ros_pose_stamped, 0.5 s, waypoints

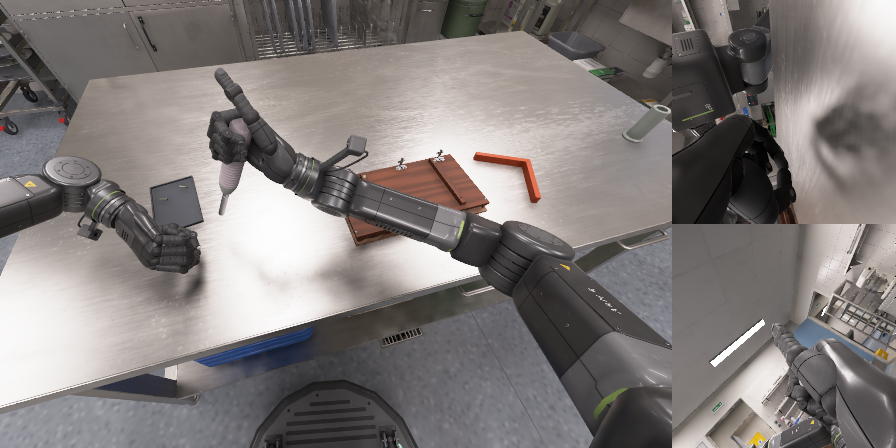R 458 153 269, -50 76 41, 86 38 35, 0, tips 66 95 80, 22 34 66, 5 31 60, -11 28 55, -27 36 70. L 435 227 28, 22 -79 -57, 96 26 0, 0, tips 17 -39 106, 19 -52 108, 6 -43 71, -10 -40 63, -21 -39 57. Base. Camera 159 -3 487, 57 -5 -82, -6 -100 1
right_pose: {position: {x: 0.4585, y: 0.1532, z: 0.2686}, orientation: {x: -0.161, y: -0.520, z: -0.534, w: 0.646}}
right_gripper: {position: 0.0000}
right_thumb: {thumb_x: 0.0656, thumb_y: 0.0949, thumb_z: 0.0799}
right_index: {index_x: 0.0217, index_y: 0.0340, index_z: 0.0657}
right_middle: {middle_x: 0.0053, middle_y: 0.0305, middle_z: 0.0596}
right_ring: {ring_x: -0.0112, ring_y: 0.0284, ring_z: 0.0555}
right_little: {little_x: -0.0269, little_y: 0.0357, little_z: 0.0696}
left_pose: {position: {x: 0.4348, y: 0.2268, z: 0.0285}, orientation: {x: 0.538, y: 0.705, z: -0.282, w: 0.368}}
left_gripper: {position: 0.0000}
left_thumb: {thumb_x: 0.0174, thumb_y: -0.0390, thumb_z: 0.1060}
left_index: {index_x: 0.0191, index_y: -0.0519, index_z: 0.1079}
left_middle: {middle_x: 0.0060, middle_y: -0.0434, middle_z: 0.0713}
left_ring: {ring_x: -0.0098, ring_y: -0.0403, ring_z: 0.0631}
left_little: {little_x: -0.0213, little_y: -0.0390, little_z: 0.0574}
base: {forward: 0.0000, left: 0.0000, turn_left: 0.000}

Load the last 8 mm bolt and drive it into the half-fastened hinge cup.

right_pose: {position: {x: 0.4581, y: 0.1528, z: 0.2587}, orientation: {x: -0.159, y: -0.522, z: -0.534, w: 0.645}}
right_thumb: {thumb_x: 0.0638, thumb_y: 0.0958, thumb_z: 0.0799}
right_index: {index_x: 0.0220, index_y: 0.0355, index_z: 0.0614}
right_middle: {middle_x: 0.0051, middle_y: 0.0358, middle_z: 0.0573}
right_ring: {ring_x: -0.0119, ring_y: 0.0313, ring_z: 0.0518}
right_little: {little_x: -0.0272, little_y: 0.0375, little_z: 0.0666}
left_pose: {position: {x: 0.4349, y: 0.2268, z: 0.0281}, orientation: {x: 0.538, y: 0.704, z: -0.282, w: 0.368}}
left_thumb: {thumb_x: 0.0174, thumb_y: -0.0404, thumb_z: 0.1054}
left_index: {index_x: 0.0187, index_y: -0.0509, index_z: 0.1079}
left_middle: {middle_x: 0.0059, middle_y: -0.0434, middle_z: 0.0712}
left_ring: {ring_x: -0.0099, ring_y: -0.0407, ring_z: 0.0637}
left_little: {little_x: -0.0211, little_y: -0.0390, little_z: 0.0574}
base: {forward: 0.0000, left: 0.0004, turn_left: 0.000}
